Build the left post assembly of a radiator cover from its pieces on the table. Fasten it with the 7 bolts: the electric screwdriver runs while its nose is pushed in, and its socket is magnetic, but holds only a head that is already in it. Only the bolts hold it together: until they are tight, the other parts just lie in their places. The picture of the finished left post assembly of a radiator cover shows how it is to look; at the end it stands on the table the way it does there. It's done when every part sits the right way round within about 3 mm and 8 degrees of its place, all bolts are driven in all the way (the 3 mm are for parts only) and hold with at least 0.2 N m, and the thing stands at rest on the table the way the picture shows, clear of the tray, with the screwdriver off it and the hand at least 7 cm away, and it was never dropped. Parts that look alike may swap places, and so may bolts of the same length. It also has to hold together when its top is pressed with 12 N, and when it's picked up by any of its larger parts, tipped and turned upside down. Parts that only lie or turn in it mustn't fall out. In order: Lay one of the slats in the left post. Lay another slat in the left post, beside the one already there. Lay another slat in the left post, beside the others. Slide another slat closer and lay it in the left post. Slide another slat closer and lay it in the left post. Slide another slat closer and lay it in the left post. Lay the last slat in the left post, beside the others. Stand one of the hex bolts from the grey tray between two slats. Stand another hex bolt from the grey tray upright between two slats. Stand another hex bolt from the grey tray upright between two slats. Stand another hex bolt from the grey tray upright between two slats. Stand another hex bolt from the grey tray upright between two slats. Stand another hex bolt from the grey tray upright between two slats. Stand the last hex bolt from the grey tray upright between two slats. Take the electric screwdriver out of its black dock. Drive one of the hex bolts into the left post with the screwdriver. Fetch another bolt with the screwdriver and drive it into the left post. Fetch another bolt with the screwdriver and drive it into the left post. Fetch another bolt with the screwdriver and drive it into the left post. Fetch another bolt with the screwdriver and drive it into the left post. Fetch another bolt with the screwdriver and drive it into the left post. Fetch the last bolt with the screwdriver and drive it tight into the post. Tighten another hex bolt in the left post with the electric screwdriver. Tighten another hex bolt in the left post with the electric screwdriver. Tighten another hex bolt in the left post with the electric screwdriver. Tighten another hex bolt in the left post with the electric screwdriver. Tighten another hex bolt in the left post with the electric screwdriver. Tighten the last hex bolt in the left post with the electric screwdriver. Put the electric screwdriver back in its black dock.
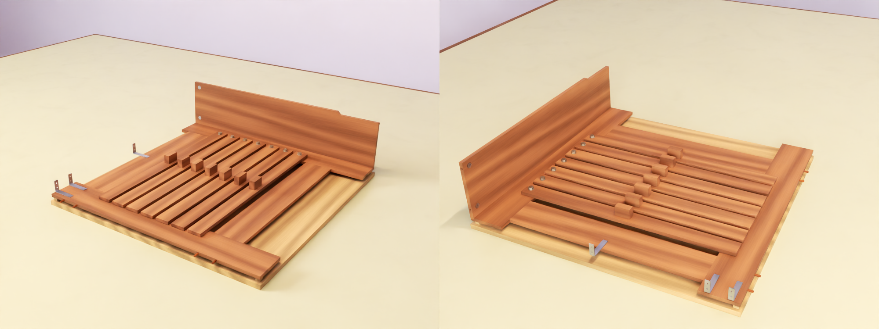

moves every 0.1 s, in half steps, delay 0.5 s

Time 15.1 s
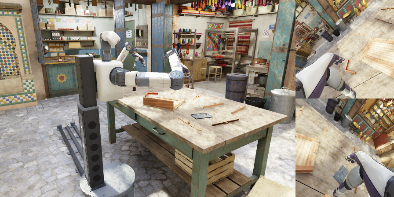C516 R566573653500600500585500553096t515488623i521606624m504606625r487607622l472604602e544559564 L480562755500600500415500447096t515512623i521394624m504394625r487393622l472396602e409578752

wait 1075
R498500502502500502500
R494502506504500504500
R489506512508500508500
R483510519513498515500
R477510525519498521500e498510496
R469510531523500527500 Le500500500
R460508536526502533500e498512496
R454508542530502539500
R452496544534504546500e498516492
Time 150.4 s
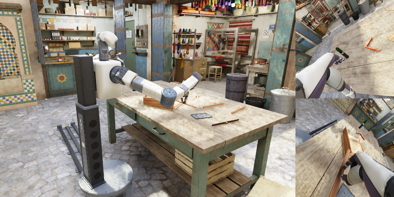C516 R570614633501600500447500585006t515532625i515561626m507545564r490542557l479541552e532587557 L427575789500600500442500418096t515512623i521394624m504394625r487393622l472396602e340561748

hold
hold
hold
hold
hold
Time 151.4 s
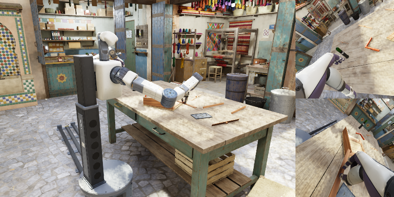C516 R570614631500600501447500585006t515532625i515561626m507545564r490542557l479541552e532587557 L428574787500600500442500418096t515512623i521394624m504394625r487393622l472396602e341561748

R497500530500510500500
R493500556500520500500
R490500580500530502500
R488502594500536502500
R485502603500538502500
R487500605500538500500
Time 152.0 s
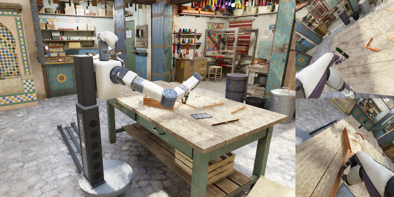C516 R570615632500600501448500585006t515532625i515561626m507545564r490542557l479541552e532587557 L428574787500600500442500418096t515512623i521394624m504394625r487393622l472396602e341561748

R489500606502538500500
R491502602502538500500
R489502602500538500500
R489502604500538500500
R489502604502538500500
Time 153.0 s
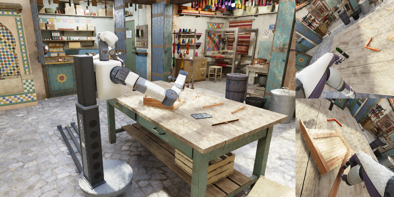C516 R565615679498600501505499600006t515532625i515561626m507545564r490542557l479541552e536594584 L428574787500600500442500418096t515512623i521394624m504394625r487393622l472396602e341561748

R493534570500526500500
R496552542500518500500
R497560518
R500562506
R500564500
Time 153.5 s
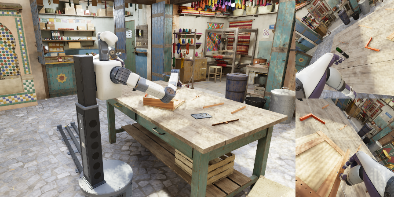C516 R562616706497600502538499592006t515532625i515561626m507545564r490542557l479541552e534594607 L428574787500600500442500418096t515512623i521394624m504394625r487393622l472396602e341561748

R500558500e492518492
R500546500
R500530500
R498514500
hold
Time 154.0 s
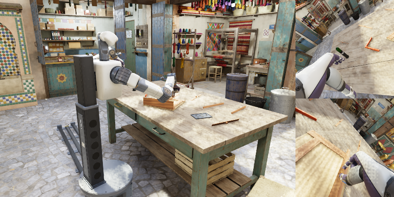C516 R561628716497600502551500586006t515532625i515561626m507545564r490542557l479541552e529598616 L428574787500600500442500418096t515512623i521394624m504394625r487393622l472396602e341561748

Ri501491497
hold
hold
hold
hold
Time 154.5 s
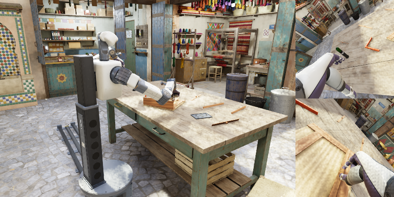C516 R561638716497600502551500586006t515532625i515561626m507545564r490542557l479541552e528602615 L428574787500600500442500418096t515512623i521394624m504394625r487393622l472396602e341562748

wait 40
Rt500508498
hold
hold
hold
hold
hold
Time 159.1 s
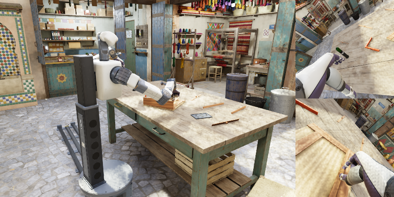C516 R561638716497600502551500586006t515532625i515560626m507545564r490542557l479541552e528602615 L428574787500600500442500418096t515512623i521394624m504394625r487393622l472396602e341562748

hold
hold
hold
hold
hold
Ri501492498
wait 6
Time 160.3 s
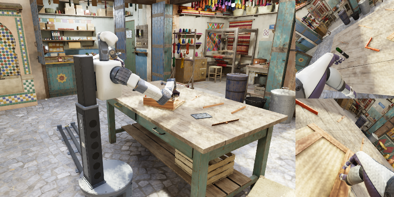C516 R561638716497600502551500586006t515532625i515560626m507545564r490542557l479541552e528602615 L428574787500600500442500418096t515512623i521394624m504394625r487393622l472396602e341562748

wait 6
Rt501508497
hold
Rt501508498
hold
hold
hold
hold
hold
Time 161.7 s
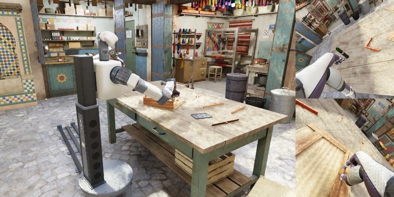C516 R561638716497600502551500586005t515532624i515561626m507545564r490542557l479541552e528602615 L428574787500600500442500418096t515512623i521394624m504394625r487393622l472396602e341562748

R500502498
R500506492
R500510492
R500512496
R500514498
R498512500498500500500
R498508500
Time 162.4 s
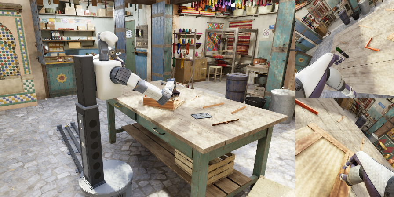C516 R561638716497600502551500586006t515532625i515561626m507545564r490542557l479541552e528602615 L428574787500600500442500418096t515512623i521394624m504394625r487393622l472396602e341562748

R498504502
R500504500t501508498i501492498
hold
hold
hold
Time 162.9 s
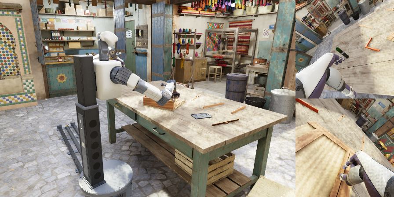C516 R561641715497600502551500586006t515532625i515561626m507545564r490542557l479541552e527603614 L428574787500600500442500418096t515512623i521394624m504394625r487393622l472396602e341562748

hold
hold
hold
hold
hold
hold
Rt501507498
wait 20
Ri501492497
hold
hold
hold
hold
hold
hold
hold
hold
hold
hold
hold
hold
hold
hold
hold
hold
hold
hold
hold
Ri501493498
Rt500503499i500497499
Rt500499500i500501500
R500502500t500497500i500503500
Rt500496500i499504500
Rt500493500i499508500m500499503r500499502l500499502
Rt500492500i499509500m500499506r500497504l500500503
Rt500493500i500508500m500499507r500498506l500499505
Rt500495500i500506500m500500506r500499506l500499504
Rt500493500i500508500r500500502l500500502
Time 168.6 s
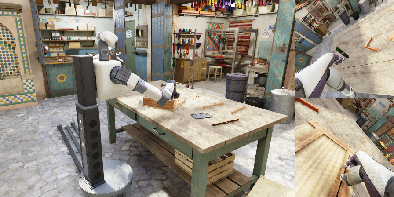C516 R561641715497600501551500586006t515532624i516561625m507545564r490542557l479541552e527603614 L428574787500600500442500418096t515512623i521394624m504394625r487393622l472396602e341562748

R500500500t500493500i500507500r500500503l500499502
R500496500m500500501
R500492500t500501500
R500482500t500508500i500495500m500500499r500501500
R500476500t501511499i501491499m500500497r500500497l500500498
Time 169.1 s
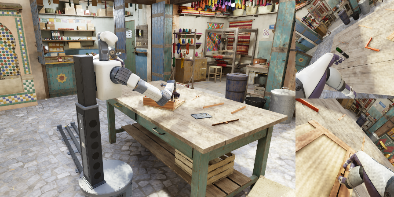C516 R561641715497600501551500586019t515523624i515571625m507543573r490540564l479540558e527603614 L428574787500600500442500418096t515512623i521394624m504394625r487393622l472396602e341562748

R500472500r500500497l501500497
R500472500t500505499i500495499m500500497r500500497
R500478500t499495501i499503501m500500503r500500502l500500502
Rm500500502r500500502l500500502
Rr500500502
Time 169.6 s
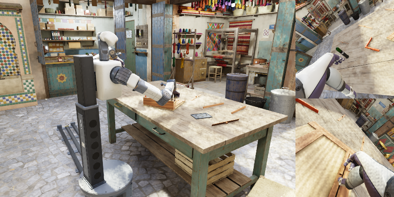C516 R561639715497600501551500586022t515522624i515574625m507544573r490540565l479539559e527603614 L428574787500600500442500418096t515512623i521394624m504394625r487393622l472396602e341562748

Rm500500502r500500502l500500501
hold
Rr500500501
hold
hold
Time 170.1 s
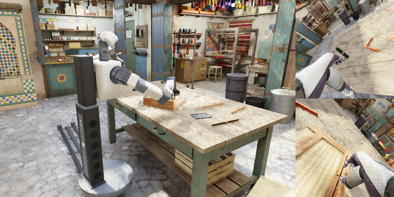C516 R560634715497600501551500586020t515523624i515572625m507543573r490540565l479539558e529601614 L428574787500600500442500418096t515512623i521394624m504394625r487393622l472396602e341562748

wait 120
R500484502
R500464502
R502442498
R504428490500502500500
R511426471500506500500
R516432451500510500500
R523444431500514500500
R528450417498516500500
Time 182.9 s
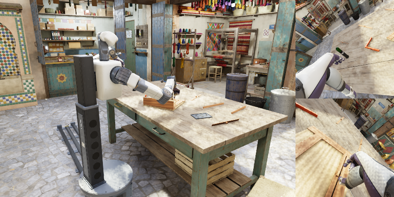C516 R560631715497600501551500586021t515522625i515572625m507543574r490540566l479539559e529599615 L428574787500600500442500418096t515512623i521394624m504394625r487393622l472396602e341562748

R530456411498516500500e521482433
R530458411498516500500
R530460411498516500500
R528458409498516500500
R528458411500516500500
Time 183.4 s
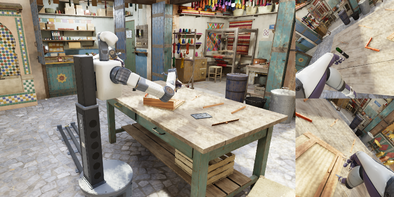C516 R564614706498600502556499583021t515522625i515572625m507543574r490540566l479539559e534594609 L428574787500600500442500418096t515512623i521394624m504394625r487393622l472396602e341561748

R528456411500518500500
R528458411498518500500
R530458413498516500500
R530460413498516500500
R530460411498518500500
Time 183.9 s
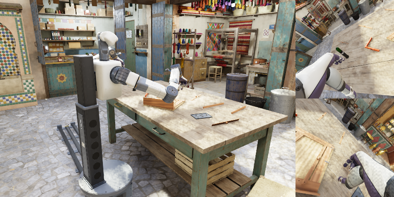C516 R571602683499600501568500573021t515522625i515572625m507543574r490540566l479539559e538590591 L428574787500600500442500418096t515512623i521394624m504394625r487393622l472396602e341561748

R530458411498518500500
R532456409500516500500
R528460411500516500500
R528460411498516500500
R526462419498516500500
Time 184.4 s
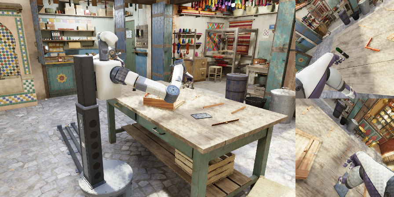C516 R579591660500600501578500562021t515522625i515572625m507543574r490540566l479539559e538585576 L428574787500600500442500418096t515512623i521394624m504394625r487393622l472396602e341561748

R523466431498514500500e492472462
R516474449500510500500
R512482465500506500500
R507490480500504500500
hold
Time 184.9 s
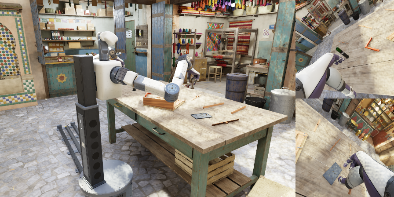C516 R587581637500600501587500550021t515522625i515572625m507543574r490540566l479539559e537579562 L428574787500600500442500418096t515512623i521394624m504394625r487393622l472396602e341561748

hold
hold
hold
hold
B500499499
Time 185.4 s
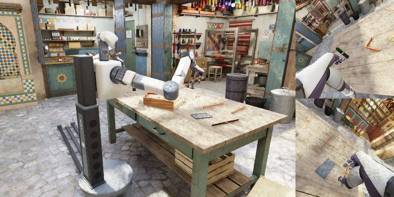C516 R591575624500600501591500542021t515522625i515572625m507543574r490540566l479539559e535574555 L428574787500600500442500418096t515512623i521394624m504394625r487393622l472396602e341562748

B499495494
B498488485
R500502496500500500500 B497478474
R504504492 B496469464
B496461455
B497454447
B498447440
B500441434
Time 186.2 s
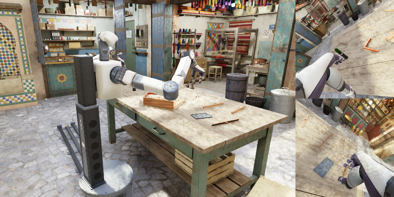C516 R592574619500600500592500540021t515522625i515572625m507543574r490540566l479539559e535574550 L432574786500600500441500420096t515512623i521394624m504394625r487393622l472396602e345562747

B504437430
B507433426
B511431424
B515432423
B518434424
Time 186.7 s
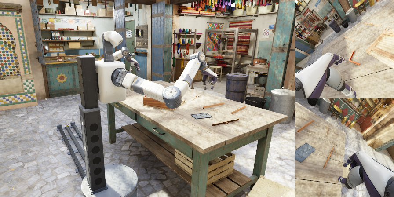C516 R600574568500600500597500523021t515522625i515572625m507543574r490540566l479539559e532574511 L472574760500600500427500431096t515512623i521394624m504394625r487393622l472396602e380562738

B521439428
B524443431
B524449436
B523456443
B523463450
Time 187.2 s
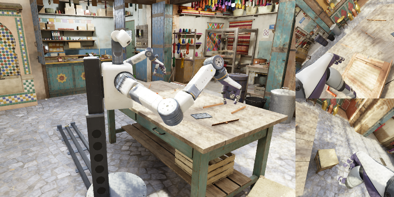C516 R604575489500600500600500496021t515522625i515572625m507543574r490540566l479539559e522574453 L534574709500600500411500454096t515512623i521394624m504394625r487393622l472396602e439562714

B520471459
B515478468
B511485478
B506493489
hold
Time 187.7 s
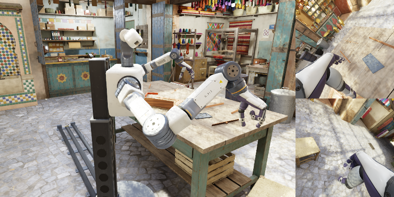C516 R595575423500600500596500471021t515522625i515572625m507543574r490540566l479539559e507574409 L582574654500600501403500478096t515512623i521394624m504394625r487393622l472396602e491562682

hold
hold
hold
hold
hold
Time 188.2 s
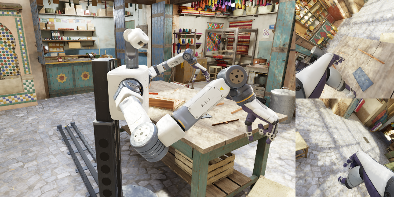C516 R589575398500600500592500461021t515522625i515572625m507543574r490540566l479539559e500574394 L600574628500600501401500488096t515512623i521394624m504394625r487393622l472396602e513562667

hold
hold
hold
hold
hold
